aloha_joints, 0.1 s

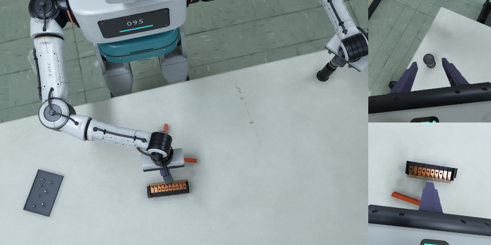R joints 81 9 -89 74 71 -84 -108, 552 -9 57, 20 -2 -98, -10 -99 0, 0. L joints 134 87 -126 89 69 -113 122, 312 658 196, -27 37 -89, 80 60 0, 70. Torso joints 306. Base. Camera 727 7 1278, -27 7 -96, 22 97 1
[2.341, 1.514, -2.207, 1.547, 1.203, -1.977, 2.121, 0.54, 1.422, 0.153, -1.548, 1.291, 1.234, -1.463, -1.883, 0.00, 0.306, 0.000, 0.000, 0.000]

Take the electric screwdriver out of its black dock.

[2.349, 1.593, -2.181, 1.639, 1.130, -1.960, 1.990, 0.54, 1.422, 0.152, -1.548, 1.291, 1.233, -1.463, -1.883, 0.00, 0.306, 0.000, 0.000, 0.000]
